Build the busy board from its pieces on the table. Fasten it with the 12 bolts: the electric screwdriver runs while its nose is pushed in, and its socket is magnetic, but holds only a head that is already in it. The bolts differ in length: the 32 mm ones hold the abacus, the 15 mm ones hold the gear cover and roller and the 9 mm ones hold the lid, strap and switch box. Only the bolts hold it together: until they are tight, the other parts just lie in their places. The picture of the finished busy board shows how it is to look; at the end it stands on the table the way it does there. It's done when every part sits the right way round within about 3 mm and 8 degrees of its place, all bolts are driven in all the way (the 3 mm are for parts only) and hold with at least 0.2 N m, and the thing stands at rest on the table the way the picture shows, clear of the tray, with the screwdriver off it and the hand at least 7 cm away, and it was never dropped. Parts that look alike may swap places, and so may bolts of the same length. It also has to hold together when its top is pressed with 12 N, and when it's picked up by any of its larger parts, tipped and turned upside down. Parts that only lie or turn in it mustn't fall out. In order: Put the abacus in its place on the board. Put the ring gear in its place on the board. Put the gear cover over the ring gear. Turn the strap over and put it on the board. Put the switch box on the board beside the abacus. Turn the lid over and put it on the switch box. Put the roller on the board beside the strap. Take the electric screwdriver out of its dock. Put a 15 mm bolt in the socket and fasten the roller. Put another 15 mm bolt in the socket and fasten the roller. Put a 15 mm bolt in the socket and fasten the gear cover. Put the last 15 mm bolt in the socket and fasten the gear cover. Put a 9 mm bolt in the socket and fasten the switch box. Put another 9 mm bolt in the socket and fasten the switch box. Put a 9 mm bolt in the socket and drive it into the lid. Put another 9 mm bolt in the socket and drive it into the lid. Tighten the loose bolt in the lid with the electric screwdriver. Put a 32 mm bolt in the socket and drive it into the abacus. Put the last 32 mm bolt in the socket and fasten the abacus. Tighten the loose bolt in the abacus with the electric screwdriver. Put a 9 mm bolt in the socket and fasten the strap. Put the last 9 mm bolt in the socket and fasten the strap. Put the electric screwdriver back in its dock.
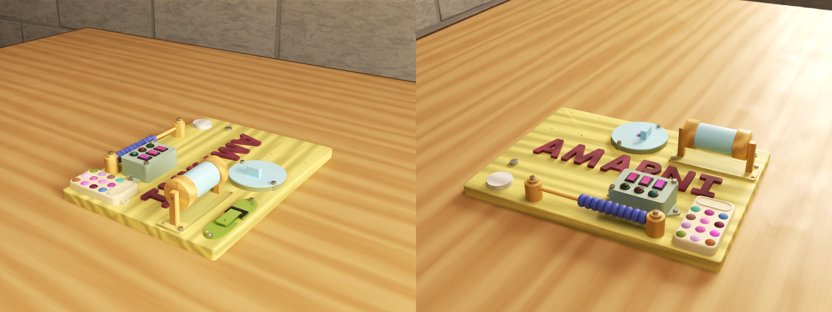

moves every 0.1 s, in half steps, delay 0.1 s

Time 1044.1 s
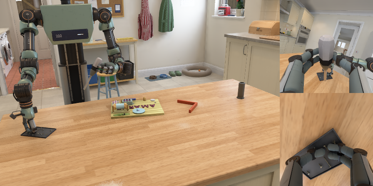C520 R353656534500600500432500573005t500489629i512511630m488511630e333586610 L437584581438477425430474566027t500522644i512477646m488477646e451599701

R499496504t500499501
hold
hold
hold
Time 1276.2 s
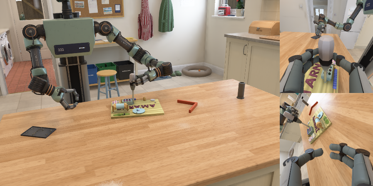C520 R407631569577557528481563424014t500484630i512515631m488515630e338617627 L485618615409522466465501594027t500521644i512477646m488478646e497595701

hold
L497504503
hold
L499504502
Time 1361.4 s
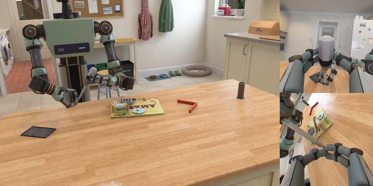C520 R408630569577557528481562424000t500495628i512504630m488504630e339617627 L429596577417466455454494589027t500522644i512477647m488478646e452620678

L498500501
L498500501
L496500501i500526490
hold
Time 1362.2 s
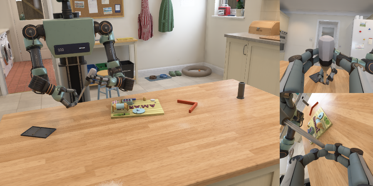C520 R408630569577557528481562424000t500495628i512505630m488504630e338617627 L429597577417466455454494589027t500522644i512477647m488478646e452620677

L499496504
R499498502i500498499 L499494504
L501492502
L503488503
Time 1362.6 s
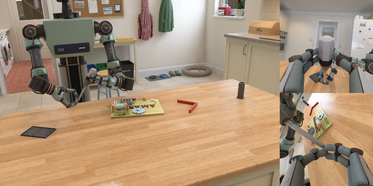C520 R408630569577557528481562424000t500495628i512505630m488504630e338617627 L429597577417466455454494589027t500522644i512477647m488477646e452620678

Li500526489
R498498501
Rt500502499
R499498502m500498499
R499498502t500503499i500498499m500497499
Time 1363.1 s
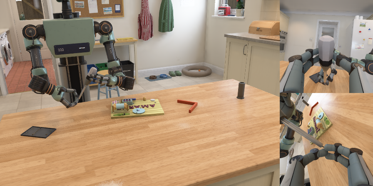C520 R408630569577557528481562424000t500495628i512504629m488504630e338617627 L429596577417466455454494589027t500522644i512477646m488478646e452620678

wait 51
R499498504t500499500i500502500m500501500 L499496502
R499500504t500492501i500508501m500507501 L501492502
R495506503t500488502i500511501m500511501 L507482506
R494510500t500490501 L517474513501502496500
Rm500506500 L535480532503506488500
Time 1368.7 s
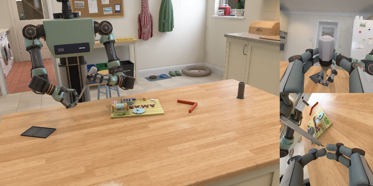C520 R408630569577557528481562424003t500489629i512509630m488509631e338617628 L430595577417466455454494589027t500522644i512477646m488478646e453620678

L553488549503510480500
L562496562505514474500
L563498566504516470500
L562498568504516470500
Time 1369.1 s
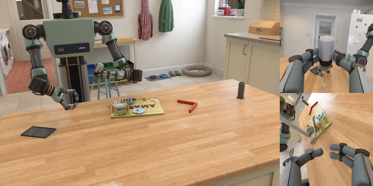C520 R407631569577557528481562424014t500484630i512515631m488514631e338617627 L441593587411480460460497592027t500522644i512477646m488478646e468616684

L561498568505516472500
L559498565505516472500
L558500563506516470500
L558508563506516470500
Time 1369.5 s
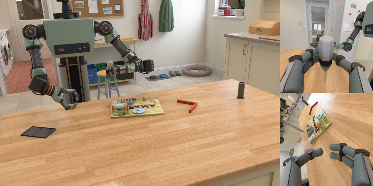C520 R407631569577557528481562424014t500484630i512515631m488515631e338617627 L455594602404502471471501596027t500522644i512477646m488478646e487606692

L553520558504516476500
L533542538502510484500
L514558518502504492500
L501552504501502498500
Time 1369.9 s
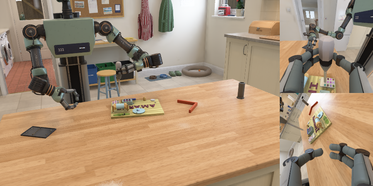C520 R407631569577557528481562424014t500484630i512515631m488515631e338617627 L466600613404520481481502598027t500522644i512477646m488478646e496597698

L498534499
L496516499
hold
L497498503
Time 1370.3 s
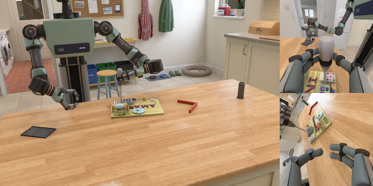C520 R407631569577557528481562424014t500484630i512515631m488515631e338617627 L466609613404521482482502598027t500522644i512477646m488478646e493600697

hold
hold
hold
hold
hold
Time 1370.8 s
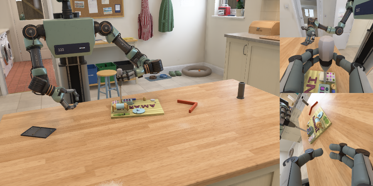C520 R407631569577557528481562424014t500484630i512515631m488515631e338617627 L466609614404521482482502598027t500522644i512477646m488478646e493600697

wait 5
L498496501
hold
hold
hold
hold
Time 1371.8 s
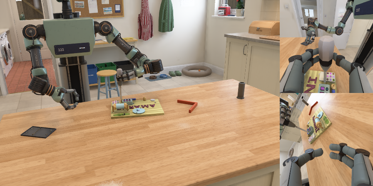C520 R407631569577557528481562424014t500484630i512515631m488515631e338617627 L466609614404521482482502598027t500522644i512477646m488478646e493600697

hold
hold
hold
hold
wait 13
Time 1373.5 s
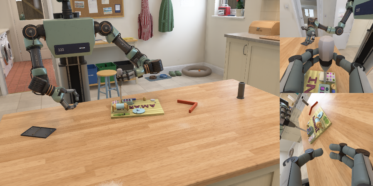C520 R407631569577557528481562424014t500484630i512515631m488515631e338617627 L466609614404521482482502598027t500522644i512477646m488478646e493600697

hold
hold
hold
hold
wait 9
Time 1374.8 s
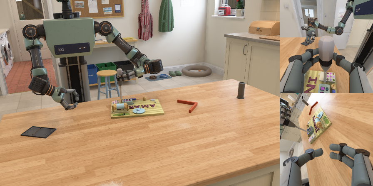C520 R407631569577557528481562424014t500484630i512515631m488515631e338617627 L466609614404521482482502598027t500522644i512477646m488478646e493600697

hold
hold
hold
hold
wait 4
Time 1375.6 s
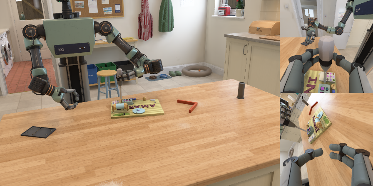C520 R407631569577557528481562424014t500484630i512515631m488515631e338617627 L466609614404521482482502598027t500522644i512477646m488478646e493600697

hold
hold
hold
hold
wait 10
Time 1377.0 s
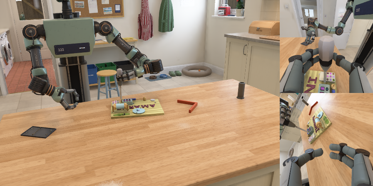C520 R407631569577557528481562424014t500484630i512515631m488515631e338617627 L466609614404521482482502598027t500522644i512477646m488478646e493600697

hold
hold
hold
hold
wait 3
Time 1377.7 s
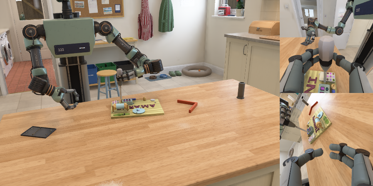C520 R407631569577557528481562424014t500484630i512515631m488515631e338617627 L466609614404521482482502598027t500522644i512477646m488478646e493600697

hold
hold
hold
hold
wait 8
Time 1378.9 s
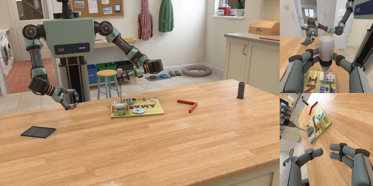C520 R407631569577557528481562424014t500484630i512515631m488515631e338617627 L466609614404521482482502598027t500522644i512477646m488478646e493600697

hold
hold
hold
hold
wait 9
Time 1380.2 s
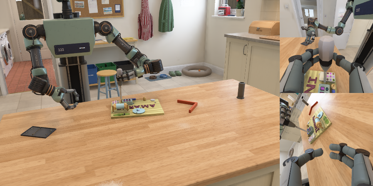C520 R407631569577557528481562424014t500484630i512515631m488515631e338617627 L466609614404521482482502598027t500522644i512477646m488478646e493600697

Li500526490
hold
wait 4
L498500501
L494510498
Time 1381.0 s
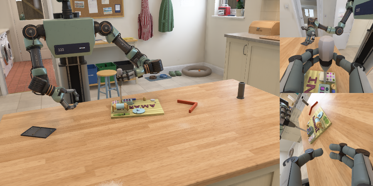C520 R407631569577557528481562424014t500484630i512515631m488515631e338617627 L466609614404521482482502598027t500522644i512477646m488478646e493600697

L492518498
L498518499
L502514501
L501504502
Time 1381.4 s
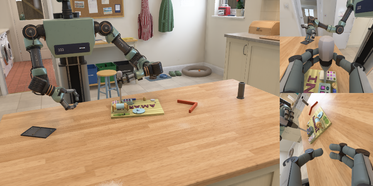C520 R407631569577557528481562424014t500484630i512515631m488515631e338617627 L466613613404521482482502598027t500522644i512477646m488478646e491602696

hold
hold
hold
L498498501
hold
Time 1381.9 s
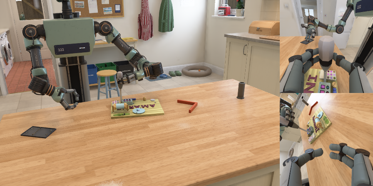C520 R407631569577557528481562424014t500484630i512515631m488515631e338617627 L467614613404521482482502598027t500522644i512477646m488478646e491602696

hold
hold
hold
hold
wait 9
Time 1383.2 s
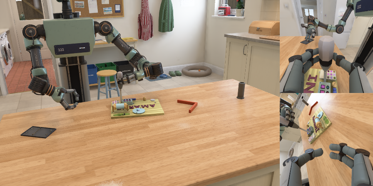C520 R407631569577557528481562424014t500484630i512515631m488515631e338617627 L467614613404521482482502598027t500522644i512477646m488478646e491602696

hold
hold
hold
hold
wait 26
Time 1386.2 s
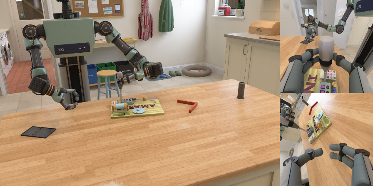C520 R407631569577557528481562424014t500484630i512515631m488515631e338617627 L467614613404521482482502598027t500522644i512477646m488478646e491602696

hold
hold
hold
hold
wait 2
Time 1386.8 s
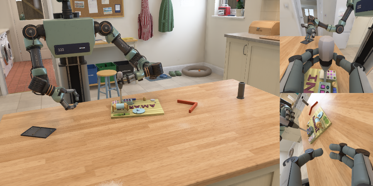C520 R407631569577557528481562424014t500484630i512515631m488515631e338617627 L467614613404521482482502598027t500522644i512477646m488478646e491602696

hold
hold
hold
hold
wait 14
